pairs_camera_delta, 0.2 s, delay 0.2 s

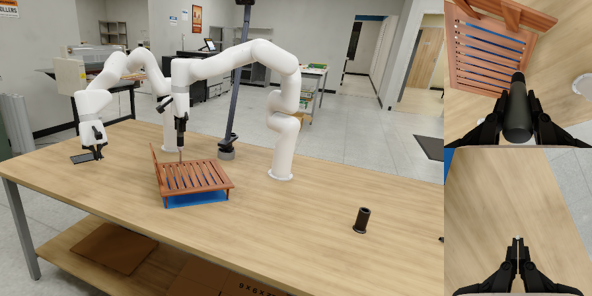R -552 30 1197, 17 98 12, -77 21 -60, 2. L -186 -100 1203, -6 92 38, -58 -34 74, 32. Camera 646, 5 -92 -38

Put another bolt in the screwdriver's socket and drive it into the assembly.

R: position x=+35 y=+8 z=-41 rotation rx=-2.4 ry=-24.9 rz=-17.1 grip=-2 | L: position x=+0 y=+4 z=+2 rotation rx=+0.1 ry=+0.1 rz=+0.0 grip=-32
